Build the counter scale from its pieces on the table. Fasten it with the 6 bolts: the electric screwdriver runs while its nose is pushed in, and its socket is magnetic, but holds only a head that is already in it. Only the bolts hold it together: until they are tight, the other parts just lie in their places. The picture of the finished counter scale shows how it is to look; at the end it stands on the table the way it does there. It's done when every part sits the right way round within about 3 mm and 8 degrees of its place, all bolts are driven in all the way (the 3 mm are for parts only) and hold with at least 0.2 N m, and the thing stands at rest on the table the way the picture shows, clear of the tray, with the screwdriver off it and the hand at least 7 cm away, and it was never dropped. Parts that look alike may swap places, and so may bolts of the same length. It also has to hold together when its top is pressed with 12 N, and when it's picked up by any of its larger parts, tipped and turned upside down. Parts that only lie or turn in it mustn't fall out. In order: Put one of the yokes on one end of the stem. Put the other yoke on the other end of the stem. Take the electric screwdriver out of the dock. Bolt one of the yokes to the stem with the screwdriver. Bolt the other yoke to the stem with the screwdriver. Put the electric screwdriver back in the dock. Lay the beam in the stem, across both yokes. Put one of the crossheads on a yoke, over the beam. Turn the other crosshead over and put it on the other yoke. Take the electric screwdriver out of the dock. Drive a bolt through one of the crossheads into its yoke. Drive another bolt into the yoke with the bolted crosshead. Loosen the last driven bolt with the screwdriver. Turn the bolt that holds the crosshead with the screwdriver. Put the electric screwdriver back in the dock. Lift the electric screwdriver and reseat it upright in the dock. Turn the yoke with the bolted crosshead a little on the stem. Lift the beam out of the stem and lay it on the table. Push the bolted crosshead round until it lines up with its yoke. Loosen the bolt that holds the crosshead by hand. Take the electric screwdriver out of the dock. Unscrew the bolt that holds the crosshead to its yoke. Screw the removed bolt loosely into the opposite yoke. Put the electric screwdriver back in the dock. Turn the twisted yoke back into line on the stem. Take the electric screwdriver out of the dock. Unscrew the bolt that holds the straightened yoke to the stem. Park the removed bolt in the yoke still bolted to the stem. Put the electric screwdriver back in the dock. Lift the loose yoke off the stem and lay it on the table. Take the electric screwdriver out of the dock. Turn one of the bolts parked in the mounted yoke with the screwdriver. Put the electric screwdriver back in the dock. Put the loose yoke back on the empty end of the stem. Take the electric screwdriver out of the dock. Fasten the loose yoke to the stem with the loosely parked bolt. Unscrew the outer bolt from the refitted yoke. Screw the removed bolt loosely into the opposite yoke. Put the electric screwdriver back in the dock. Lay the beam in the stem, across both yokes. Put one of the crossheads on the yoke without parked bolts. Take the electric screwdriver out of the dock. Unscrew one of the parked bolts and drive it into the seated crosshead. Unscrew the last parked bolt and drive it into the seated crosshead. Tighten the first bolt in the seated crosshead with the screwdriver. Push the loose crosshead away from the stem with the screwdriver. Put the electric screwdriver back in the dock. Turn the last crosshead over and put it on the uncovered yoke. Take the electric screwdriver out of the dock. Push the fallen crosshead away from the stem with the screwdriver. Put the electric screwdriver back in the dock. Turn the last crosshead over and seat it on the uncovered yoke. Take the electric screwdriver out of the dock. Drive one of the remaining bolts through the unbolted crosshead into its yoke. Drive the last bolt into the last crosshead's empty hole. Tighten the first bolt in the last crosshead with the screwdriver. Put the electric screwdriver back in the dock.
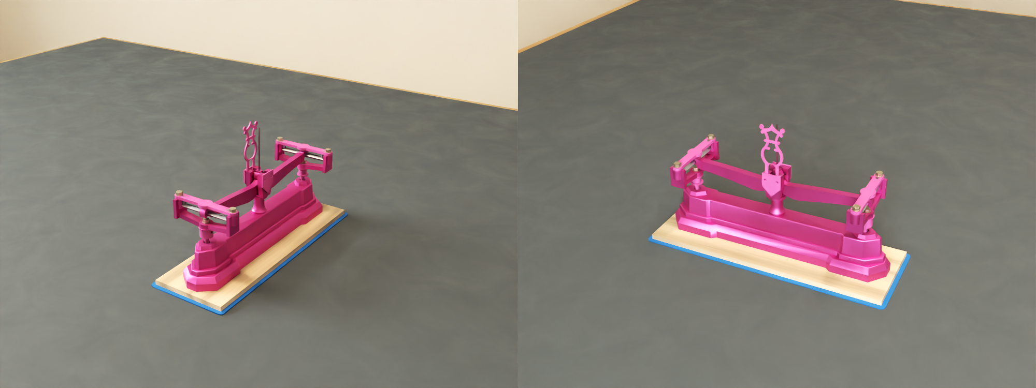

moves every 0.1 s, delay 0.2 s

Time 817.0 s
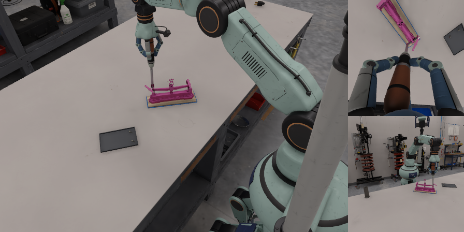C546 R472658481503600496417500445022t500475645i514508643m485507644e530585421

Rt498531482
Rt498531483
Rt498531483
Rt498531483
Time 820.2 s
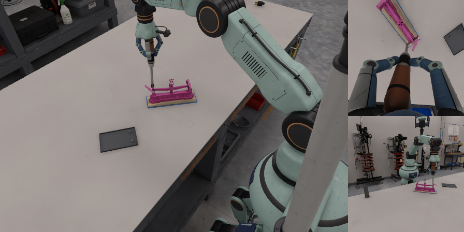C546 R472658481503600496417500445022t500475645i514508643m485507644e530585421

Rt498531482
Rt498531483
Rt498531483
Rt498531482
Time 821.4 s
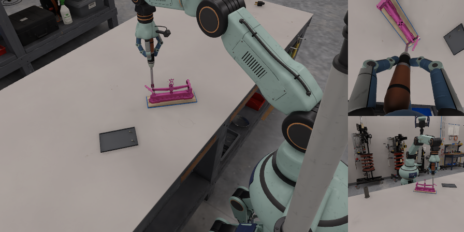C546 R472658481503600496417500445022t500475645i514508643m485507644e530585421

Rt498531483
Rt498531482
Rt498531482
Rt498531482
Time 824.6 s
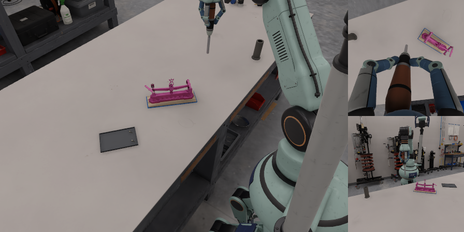C546 R538632506505600499401504486022t500475645i514508643m485507644e562564424

R549492516502510499500t498531482
R550494515503510499500t498531482
R548496514503509499500t498531482
R542497512502507499500t498531482m529478475
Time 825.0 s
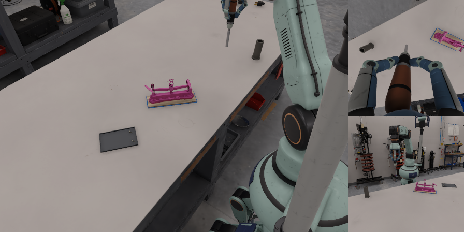C546 R560629513505600501400505501022t500475645i514508643m485507644e570563426

R534499511501506499500t498531482
R524501509501505499500t498531482
R515502506t498531482
R507500502t498531482
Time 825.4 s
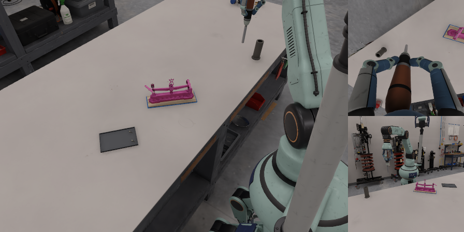C546 R575628518506600503401506511022t500475645i514508643m485507644e576565429

Rt498531482
Rt498531482i479483484
R500499500500501500500t498531482
R500499500t498531482
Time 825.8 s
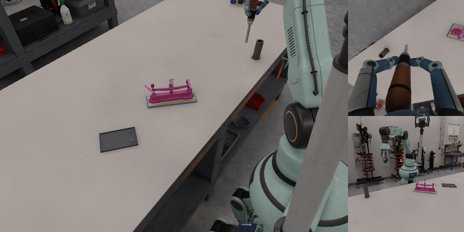C546 R577629519506600503401506511022t500475645i514508643m485507644e577565430

Rt498531482
Rt498531482
Rt498531482
Rt498531482
Rt498531482
Rt498531482
Rt498531482 B500499500
Rt498531482 B500496500
Rt498531482 B500491500
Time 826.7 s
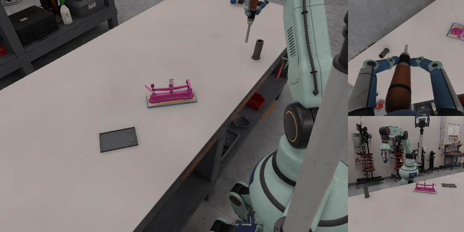C546 R577629519506600503401506512022t500475645i514508643m485507644e577565430

Rt498531482 B500486500
Rt498531482 B500481501
Rt498531482 B500476501
Rt498531482 B500472501
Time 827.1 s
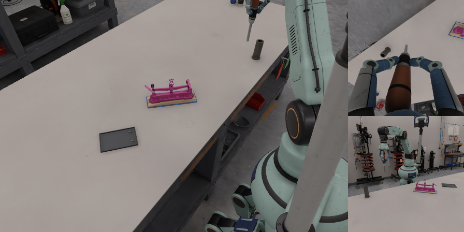C546 R580629523506600503401506512022t500475645i514508643m485507644e581565434

Rt498531482 B500470501
Rt498531482 B500467501
Rt498531482 B500465500
Rt498531482 B500464500
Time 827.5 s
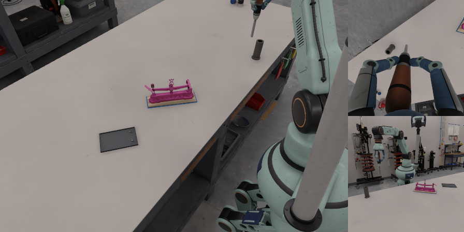C546 R587629533506600503401506511022t500475645i514508643m485507644e586565442

Rt498531482 B500465501
Rt498531482 B501465501
Rt498531482 B501466501
Rt498531482 B500469501
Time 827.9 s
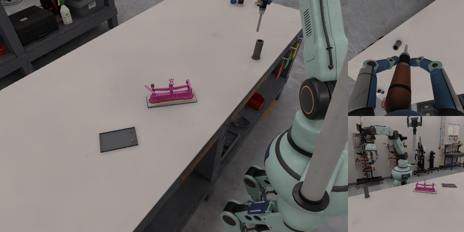C546 R597629547506600503401506511022t500475645i514508643m485507644e597565458

Rt498531482 B500472501
Rt498531482 B500475501
Rt498531482 B500479501
Rt498531482 B500483500
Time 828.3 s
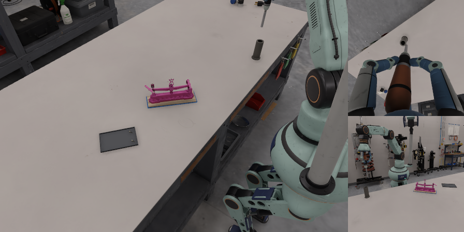C546 R604629557506600503401506511022t500475645i514508643m485507644e605565468

Rt498531482 B500488500
Rt498531482 B500494500
Rt498531482
Rt498531482
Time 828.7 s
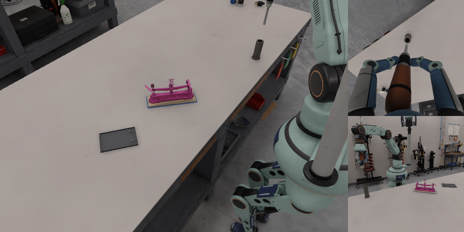C546 R607629562506600503401506511022t500475645i514508643m485507644e608565473

Rt498531482
Rt498531482
Rt498531482
Rt498531482
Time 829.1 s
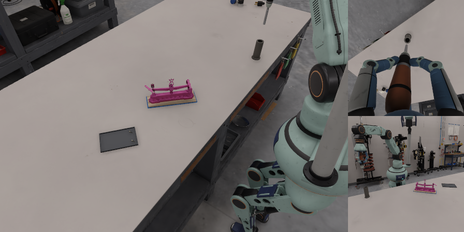C546 R607629562506600503401506511022t500475645i514508643m485507644e608565473

Rt498531482
Rt498531482
Rt498531482m529479476
Rt498531482
Rt498531482
Rt498531482
Rt498531482
Rt498531482
R500501500t498531482
R500505499t498531482
R501511499t498531482
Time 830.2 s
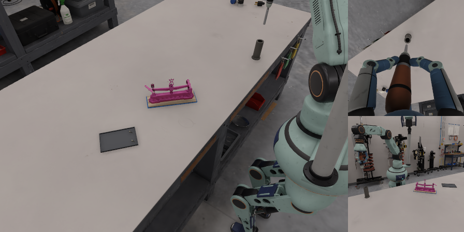C546 R607629562506600503401506511022t500475645i514508643m485507644e608565473

R501517499t498531482
R501522499t498531482
R501523500t498531482
R501520500t498531482
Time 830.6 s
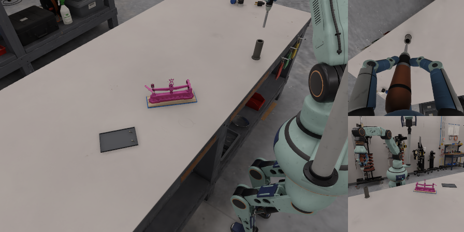C546 R607635561506600503401506511022t500475645i514508644m485507644e608565473

R501515500500501500500t498531482
R500508499t498531482
R500502500t498531482
Rt498531482i479482483
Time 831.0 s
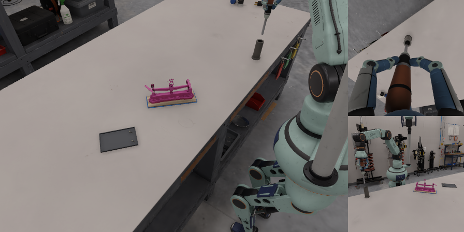C546 R608644561506600503401506512022t500475645i514508644m485507644e608566474

Rt498531482
Rt498531482
Rt498531482m528478476
Rt498531482
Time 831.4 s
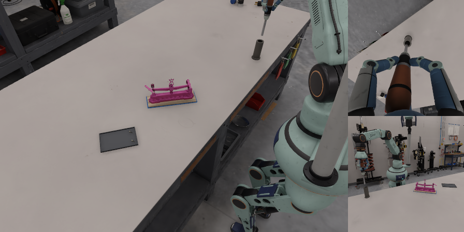C546 R608644561506600503401506512022t500475645i514508644m485507644e608566474

Rt498531482
Rt498531482
Rt498531482
Rt498531482
Rt498531482
Rt498531482
Rt498531482
Rt498531482
Rt498531482
Rt498531482
Rt498531482
Rt498531482
Rt498531482
Rt498531482
Rt498531482
Rt498531482
Rt498531482
R500500499t498531482
R500502499t498531482i479483483
R500504499t498531482
R500505499t498531482
R500505499t498531482
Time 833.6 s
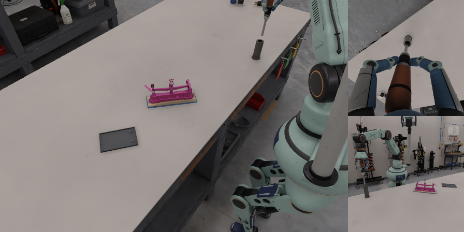C546 R608645561506600503401506512022t500475645i514508643m485507644e608566474

R499505499t498531482
R499505499t498531482
R500504499t498531482
R500504499t498531482
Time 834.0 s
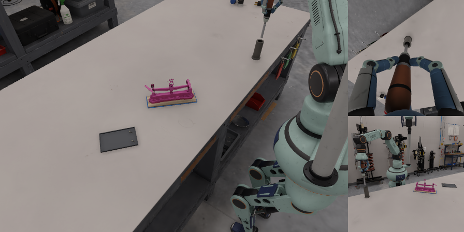C546 R608647561506600503401506512022t500475645i514508643m485507644e607567474

R500505499t498531482
R500505500t498531482
R500505500t498531482
R500504500t498531482
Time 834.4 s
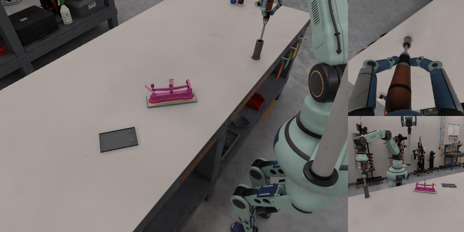C546 R608650561506600503401506512022t500475645i514508643m485507644e607567474

R500504500t498531482
R500504500t498531482
R500504500t498531482
R500504500t498531482
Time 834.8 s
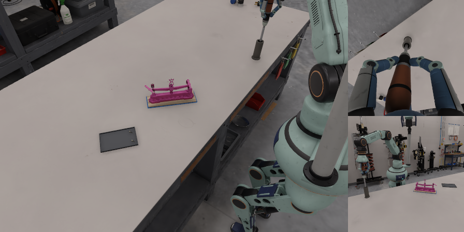C546 R608652561506600503401506512022t500475645i514508643m485507644e607568475

R500504499t498531482
R500503499t498531482
Rt498531482
R500500500t498531482m527478476
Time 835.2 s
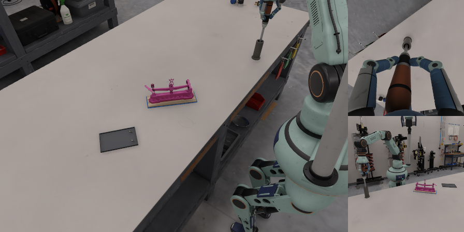C546 R608654561506600503401506512022t500475645i514508643m485507644e607568475

Rt498531482
Rt498531482
Rt498531482
Rt498531482
Rt498531482
Rt498531482
Rt498531482
R500502500t498531482
R500507499t498531482
R500513500t498531482
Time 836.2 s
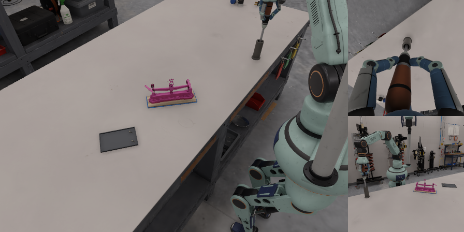C546 R608655561506600503401506512022t500475645i514508643m485507644e607568475

R500517500t498531482
R500523500t498531482
R500526500t498531482
R500524499t498531482
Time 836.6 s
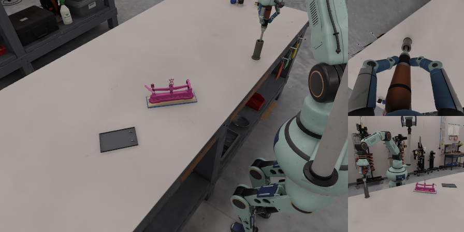C546 R608660561506600503401506512022t500475645i514508643m485507644e607570476

R500519499t498531482
R500514500t498531482
R500508500t498531482
R499503499t498531482
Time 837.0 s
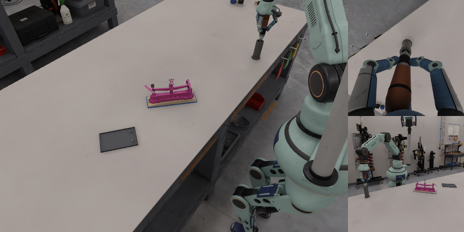C546 R608672560506600503401506512022t500475645i514508643m485507644e606574480

Rt498531482
R500499500t498531482
Rt498531482
Rt498531482
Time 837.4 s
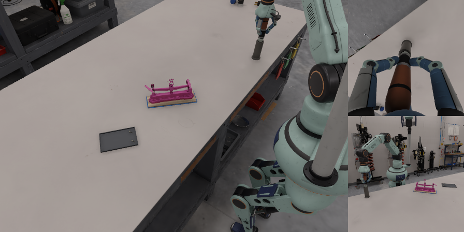C546 R607673560506600503401506512022t500475645i514508643m485507644e606574480

Rt498531482
Rt498531482
Rt498531482
R500500500t498531483m527478477
R500501500t498531483
R500503500t498531482
R500504499t498531482
R500504499t498531482
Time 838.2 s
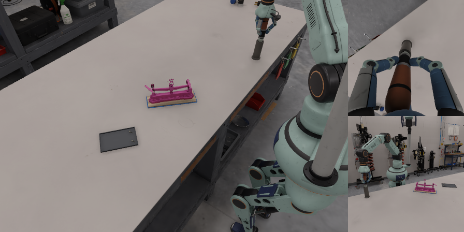C546 R608674561506600503401506512022t500475645i514508643m485507644e606574480

R500504500t498531482
R500505500t498531482
R500498499t498531482
Rt498531482
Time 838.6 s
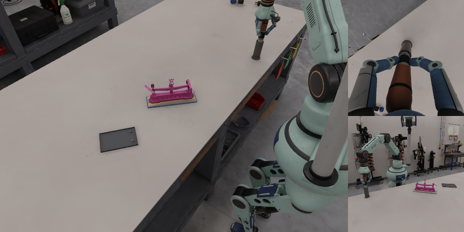C546 R608676561506600503401506512022t500475645i514508643m485507644e606575481

R500497499t498531482
Rt498531482
Rt498531482
Rt498531482
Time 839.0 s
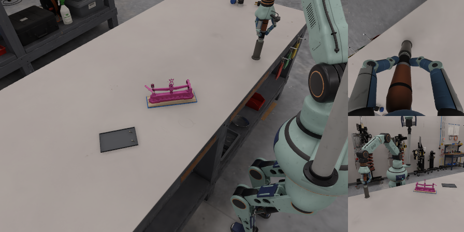C546 R608675561506600503401506512022t500475645i514508644m485507644e606575480

Rt498531482
Rt498531482
Rt498531482
R500500499t499517493i489491493m515488491
Rt500501500i499500500m501500500
Rt500498500i502501500m498501500
Rt500496500i503501500m497501500
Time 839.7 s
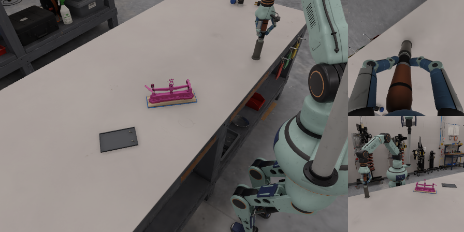C546 R608675560506600503401506512024t500474646i515509644m485508645e606575480

R500499500t500490500i512507501m488507501
Rt500486500i515509502m483510501
Rt500492500i513508501m487508501
Rt500499500i508504501
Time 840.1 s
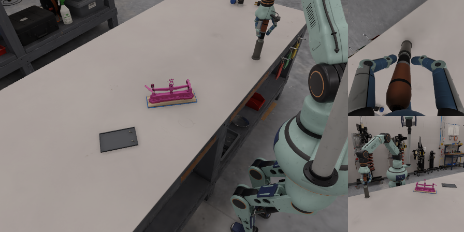C546 R608675560506600503401506512047t500464646i525514645m474514646e606575480

Ri504502501
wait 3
R500499500
R500497501
R500492501
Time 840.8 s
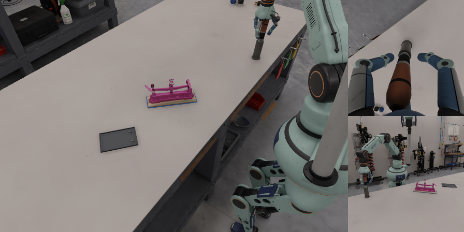C546 R608675560506600503401506512059t500462646i533519647m467518646e606575480

R500487500
R501479500
R501472500
R501466500
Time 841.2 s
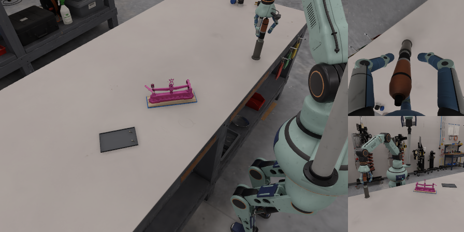C546 R608671561506600503401506512059t500462646i533519647m467518646e607572479

R500461499
R500461499
R500465499
R500473499
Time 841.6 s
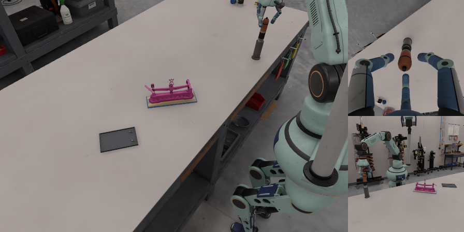C546 R608655560506600503401506512059t500462646i533519647m467518646e607567474

R500481500
R500490501
hold
hold
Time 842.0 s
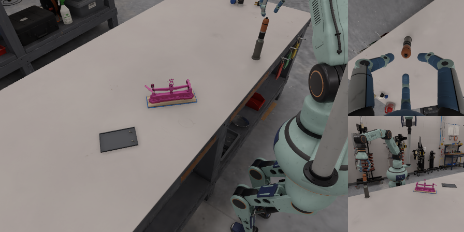C546 R608644560506600503401506512059t500462646i533519647m467518646e608565473

R500500500
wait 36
Rt500501501i499500499m501500499
Rt500508502i493496492m507497493
Rt500522503i487492479m514493479
Rt500531501i487492472m513493472
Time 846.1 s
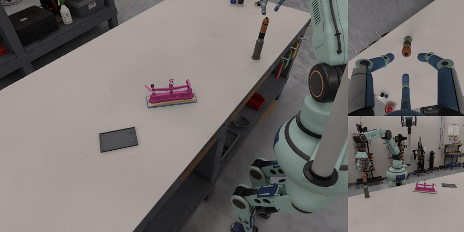C546 R608644560506600503401506512057t500463647i532518646m468518645e608565473

Rt500527498i493496475m507496475
Rt500515498
Rt500507498
Rt500504498i500500496m500500496
